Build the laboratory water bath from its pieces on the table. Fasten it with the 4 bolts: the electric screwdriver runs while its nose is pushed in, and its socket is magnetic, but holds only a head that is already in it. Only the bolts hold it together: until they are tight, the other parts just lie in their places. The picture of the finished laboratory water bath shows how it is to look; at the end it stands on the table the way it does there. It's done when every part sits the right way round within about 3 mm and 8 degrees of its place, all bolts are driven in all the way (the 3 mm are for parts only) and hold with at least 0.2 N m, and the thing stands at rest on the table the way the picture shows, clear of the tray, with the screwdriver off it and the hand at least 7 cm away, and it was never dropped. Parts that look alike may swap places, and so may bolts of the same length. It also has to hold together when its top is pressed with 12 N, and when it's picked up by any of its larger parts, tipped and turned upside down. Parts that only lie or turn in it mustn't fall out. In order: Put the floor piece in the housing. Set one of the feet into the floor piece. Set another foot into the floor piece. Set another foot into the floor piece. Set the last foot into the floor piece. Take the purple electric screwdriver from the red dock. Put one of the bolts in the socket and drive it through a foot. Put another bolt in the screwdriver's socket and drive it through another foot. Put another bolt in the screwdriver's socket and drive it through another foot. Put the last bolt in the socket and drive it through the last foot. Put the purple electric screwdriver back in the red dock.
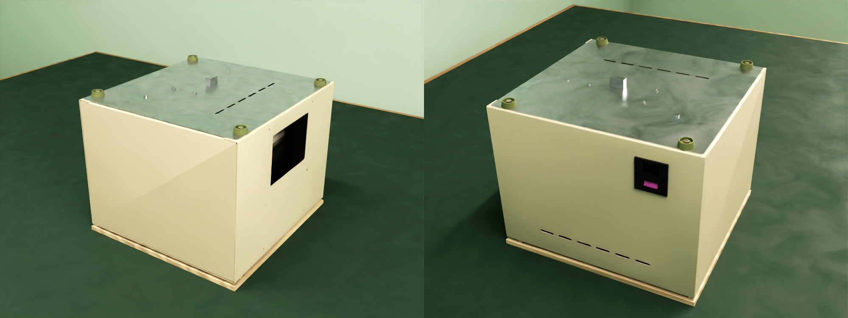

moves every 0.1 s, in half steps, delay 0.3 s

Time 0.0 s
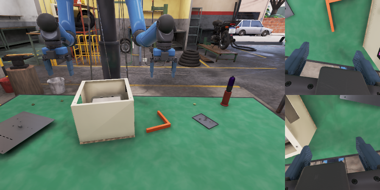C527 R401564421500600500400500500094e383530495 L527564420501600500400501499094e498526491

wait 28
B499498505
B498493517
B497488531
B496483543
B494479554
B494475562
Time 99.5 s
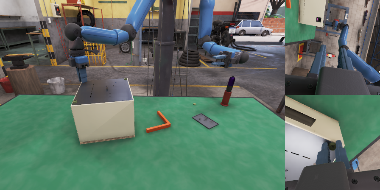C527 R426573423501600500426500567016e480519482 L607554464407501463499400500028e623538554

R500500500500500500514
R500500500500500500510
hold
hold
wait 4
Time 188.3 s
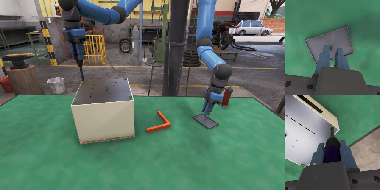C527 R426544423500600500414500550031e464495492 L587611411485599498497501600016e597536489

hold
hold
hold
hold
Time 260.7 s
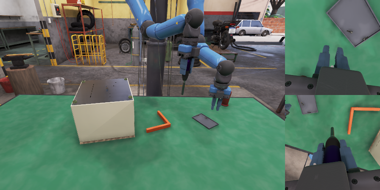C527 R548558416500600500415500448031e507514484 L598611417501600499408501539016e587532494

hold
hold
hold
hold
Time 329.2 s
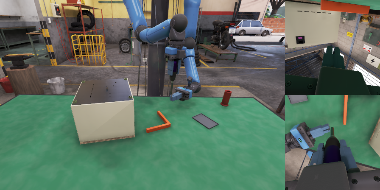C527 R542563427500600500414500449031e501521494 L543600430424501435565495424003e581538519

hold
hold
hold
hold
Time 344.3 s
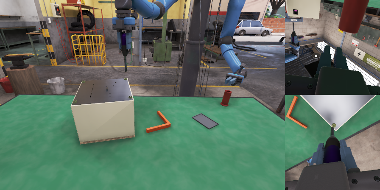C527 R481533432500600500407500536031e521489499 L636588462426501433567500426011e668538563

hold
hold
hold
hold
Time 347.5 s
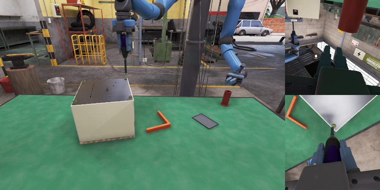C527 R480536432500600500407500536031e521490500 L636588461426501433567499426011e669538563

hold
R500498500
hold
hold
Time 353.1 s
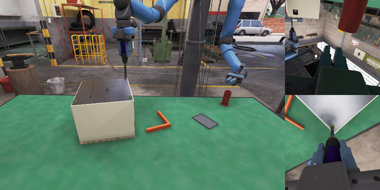C527 R480543434500600500407500536031e522493502 L636588461426501433567499426011e669538563

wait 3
R502498501
R504498502
hold
R504498500
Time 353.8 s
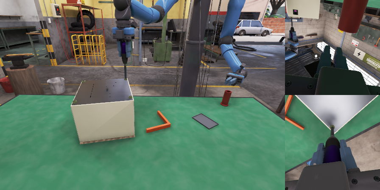C527 R480543434500600500407500536031e522493502 L636588461426501433567499426011e669538563

R502498501
R498498504
R496498503
R495498502
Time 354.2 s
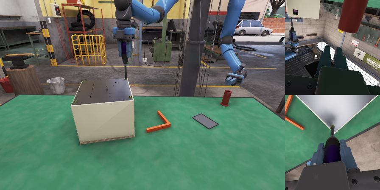C527 R480543434500600500407500536031e522494502 L636588461426501433567499426011e669538563

R496498500
R496498498
R500498496
R503498495
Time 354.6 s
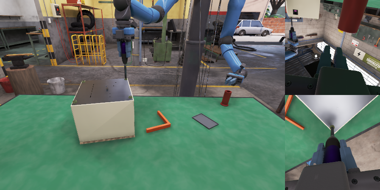C527 R480543434501600500407501536031e522494502 L636588461426501433567499426011e669538563

R504498497
R505498498
R502498501
R501498503
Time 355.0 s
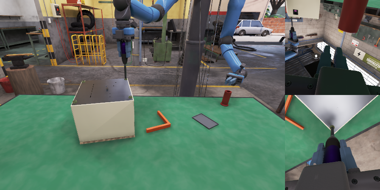C527 R480543434500600501407500536031e521492501 L636588462426501433567499426011e669538563

hold
R499498502
hold
hold
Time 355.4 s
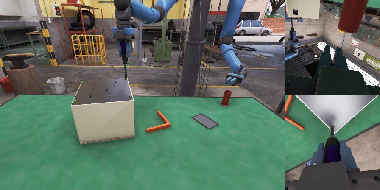C527 R480543434500600500407500536031e522493502 L636588461426501433567499426011e669538563

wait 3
R500500500
R500506500
R500510500
R500514500
R500514500
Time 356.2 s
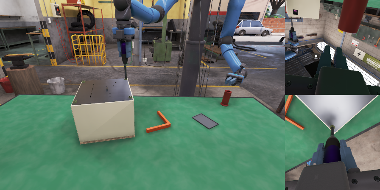C527 R480543434500600500407500536031e522493502 L636588462426501433567499426011e669538563

hold
R500512500
R500514500
hold
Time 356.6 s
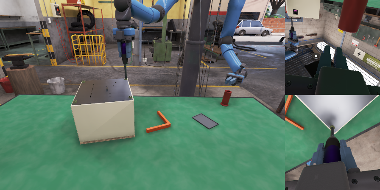C527 R480544434500600500407500536031e522493502 L636587462426501433567499426011e669538563

hold
hold
R500514500
hold
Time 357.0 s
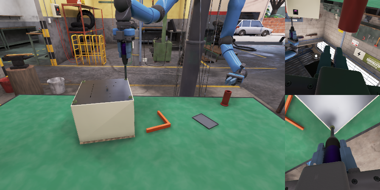C527 R480544434500600500407500536031e522493502 L636587462426501433567499426011e669538563

R500514500
hold
hold
R500514500
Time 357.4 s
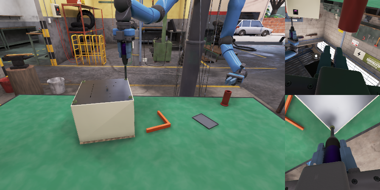C527 R480544434500600500407500536031e522493502 L636587462426501433567499426011e669538563

hold
hold
R500514500
hold
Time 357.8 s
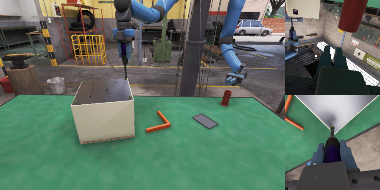C527 R480544434500600500407500536031e522493502 L636587462426501433567499426011e669538563

hold
hold
hold
hold
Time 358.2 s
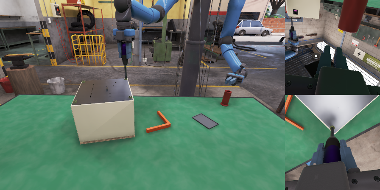C527 R480544434500600500407500536031e522493502 L636587462426501433567499426011e669538563

R500514500
hold
hold
hold
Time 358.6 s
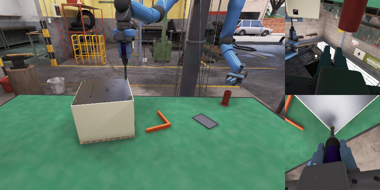C527 R480545434500600500407500536031e522493502 L636587462426501433567499426011e669538563

R500514500
hold
R500516500
hold
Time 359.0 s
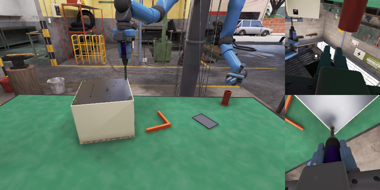C527 R480545434500600500407500536031e522493502 L636587462426501433567499426011e669538563

R500514500
hold
hold
R500516500
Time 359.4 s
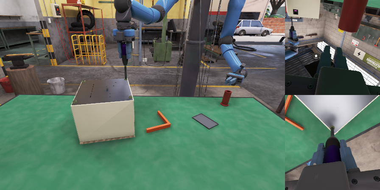C527 R480545434500600500407500536031e522493502 L636587462426501433567499426011e669538563

hold
hold
hold
hold
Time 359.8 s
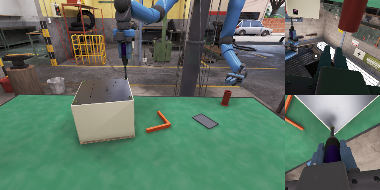C527 R480545434500600500407500536031e522493502 L636587462426501433567499426011e669538563

hold
hold
hold
R500516500
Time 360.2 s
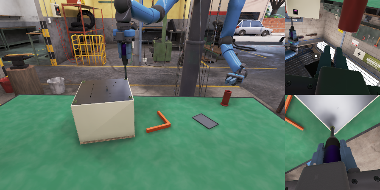C527 R480545434500600500407500536031e522493502 L636587462426501433567499426011e669538563

hold
hold
hold
hold
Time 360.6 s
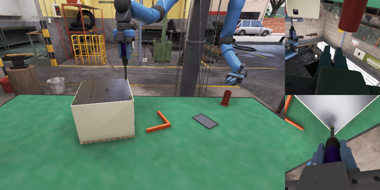C527 R480545434500600500407500536031e522493502 L636587462426501433567499426011e669538563

hold
hold
hold
hold
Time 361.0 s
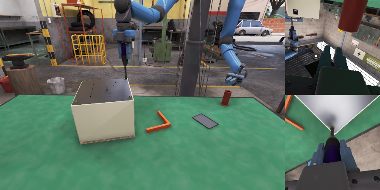C527 R480545434500600500406500535031e522493502 L636587462426501433567499426011e669538563

hold
hold
hold
hold
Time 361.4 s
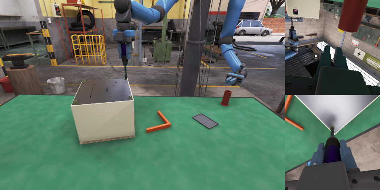C527 R480545434500600500407500536031e522493502 L636587462426501433567499426011e669538563

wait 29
R500512500
R500506500 L500498500497502496500
R503496499 L502496501495506493500
R513484502 L505496503490510488500
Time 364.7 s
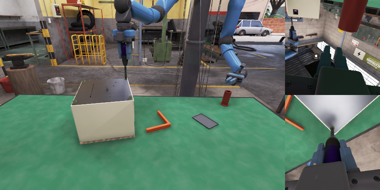C527 R480545434500600500407500536031e522493502 L636587462426501433567499426011e669538563

R529480504500498500500 L508494506486514484500
R558478505500494496500 L513488509481518479500
R578488510498494499500 L517486511478522473500
R589502514496494503500 L520486514475524469500
